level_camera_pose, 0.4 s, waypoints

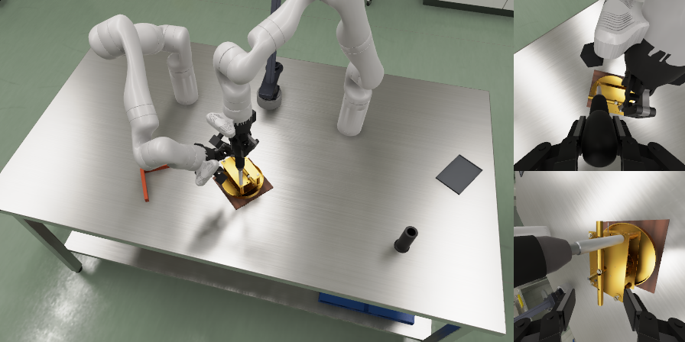R -113 1076 756, 50 75 44, -62 66 -41, 60. L -61 949 718, -1 100 -1, -73 -1 68, 34. Camera 1235, -1 83 56, 100 1 0
R472769439550575544438566459060 L485737429499600499427499568034

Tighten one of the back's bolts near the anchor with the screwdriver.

L485739429499600499427500568024
